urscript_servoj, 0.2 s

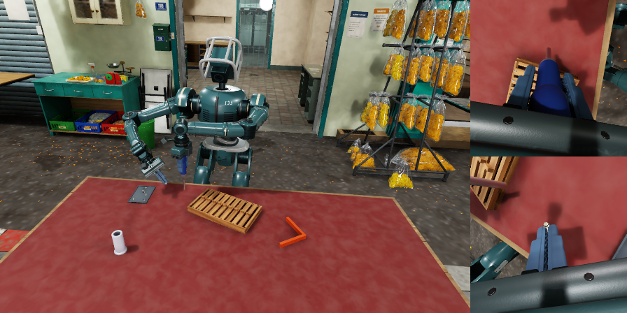R joints 61 59 -75 99 -74 61 -6, 452 -186 841, 1 60 -80, 57 -66 -49, 2. L joints 90 -1 -85 71 -91 94 -28, 471 -73 953, -1 -1 -100, -99 16 1, 36. Torso joints 360. Base. Camera 1544 399 1625, -87 -18 -47, -22 98 3
servoj([1.0709, 1.0220, -1.3161, 1.7229, -1.2956, 1.0570, -0.1053]) # right
rq_move(251) # right
servoj([1.5775, -0.0088, -1.4904, 1.2449, -1.5804, 1.6433, -0.4802]) # left
rq_move(173) # left
set_torso([0.360])
set_base([0.000, 0.000, 0.0000])

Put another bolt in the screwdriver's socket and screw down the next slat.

servoj([0.9674, 1.0236, -1.2525, 1.7463, -1.2363, 0.9096, -0.4063]) # right
rq_move(255) # right
servoj([1.5789, -0.0087, -1.4895, 1.2457, -1.5797, 1.6446, -0.4795]) # left
rq_move(255) # left
